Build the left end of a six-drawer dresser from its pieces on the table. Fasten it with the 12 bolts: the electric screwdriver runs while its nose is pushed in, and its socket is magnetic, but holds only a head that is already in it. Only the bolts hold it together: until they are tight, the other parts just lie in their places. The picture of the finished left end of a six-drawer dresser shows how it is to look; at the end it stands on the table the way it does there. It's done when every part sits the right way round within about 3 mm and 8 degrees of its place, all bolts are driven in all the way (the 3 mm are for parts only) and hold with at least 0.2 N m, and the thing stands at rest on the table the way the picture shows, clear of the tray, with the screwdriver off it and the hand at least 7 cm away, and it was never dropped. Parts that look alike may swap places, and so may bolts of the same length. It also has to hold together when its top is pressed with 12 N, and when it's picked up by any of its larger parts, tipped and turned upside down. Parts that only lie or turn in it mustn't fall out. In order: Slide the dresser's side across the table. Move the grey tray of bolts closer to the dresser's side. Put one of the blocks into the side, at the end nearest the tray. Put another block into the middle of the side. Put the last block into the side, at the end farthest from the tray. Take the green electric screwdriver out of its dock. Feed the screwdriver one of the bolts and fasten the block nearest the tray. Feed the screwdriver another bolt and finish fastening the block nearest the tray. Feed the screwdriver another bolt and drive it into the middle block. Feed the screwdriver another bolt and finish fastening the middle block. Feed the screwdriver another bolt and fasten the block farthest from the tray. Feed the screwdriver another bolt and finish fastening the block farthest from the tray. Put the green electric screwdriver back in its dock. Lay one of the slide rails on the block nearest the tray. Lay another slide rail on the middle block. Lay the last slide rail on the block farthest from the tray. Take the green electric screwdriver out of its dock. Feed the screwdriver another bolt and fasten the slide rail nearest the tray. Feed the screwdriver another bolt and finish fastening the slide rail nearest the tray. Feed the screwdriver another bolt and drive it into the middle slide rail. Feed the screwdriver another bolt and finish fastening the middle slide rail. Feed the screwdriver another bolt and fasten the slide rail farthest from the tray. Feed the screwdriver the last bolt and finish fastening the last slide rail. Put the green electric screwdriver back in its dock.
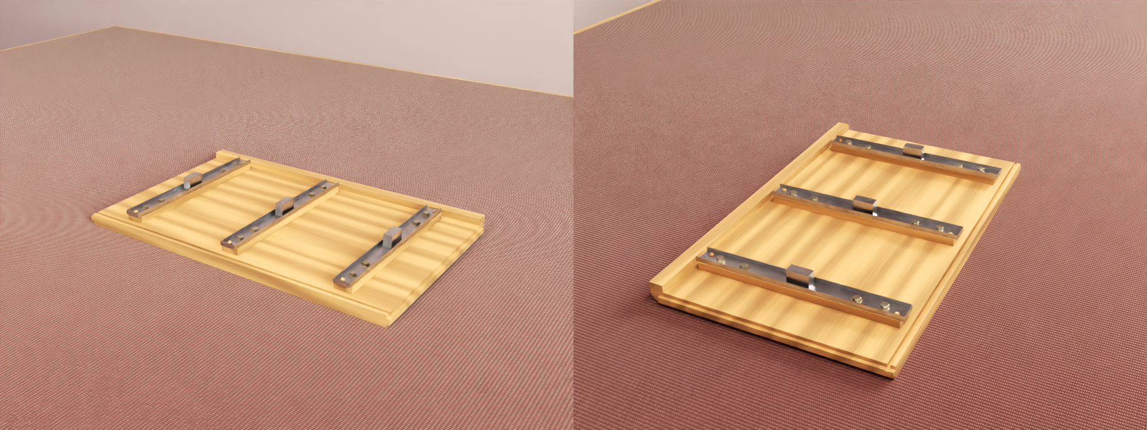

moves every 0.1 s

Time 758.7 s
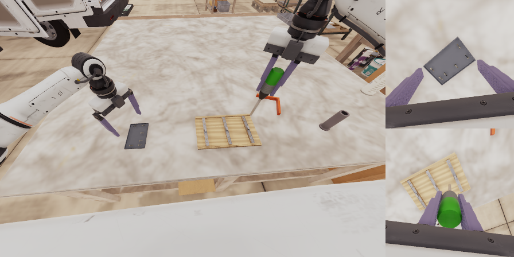C555 R563580341497600500589503455037e613536289 L427621335501600501548499588128e389562272

R463493505501467500500 Le499499500
R464494503501467500500
R463496502501467500500e476488516
R462497501501467500500
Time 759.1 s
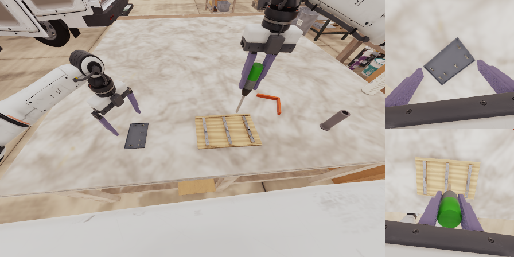C555 R547578343498600499600502506037e603529296 L427620335501600501548499588128e389561272

R462494500501466499500
R462494499500466500500
R463495500501467500500e472486511
R463495499501467500500
